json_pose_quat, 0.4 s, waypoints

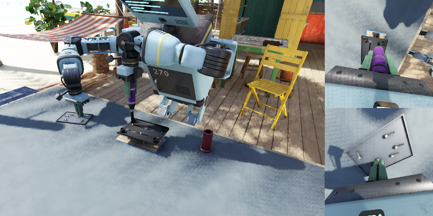R 468 -318 16, -5 0 -100, 6 -100 0, 3. L 459 -3 205, 0 -1 -100, -100 0 0, 33. Base. Camera 1107 476 566, -78 -40 -47, -47 88 4
{"right": {"position": [0.468, -0.318, 0.016], "rotation": [0.001, 0.999, 0.029, -0.027], "gripper": 0.003}, "left": {"position": [0.459, -0.003, 0.205], "rotation": [0.004, 0.706, -0.708, 0.005], "gripper": 0.033}, "base": [0.000, 0.000, 0.000]}

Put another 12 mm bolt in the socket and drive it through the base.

{"right": {"gripper": 0.000}, "left": {"position": [0.459, -0.003, 0.203], "gripper": 0.000}}
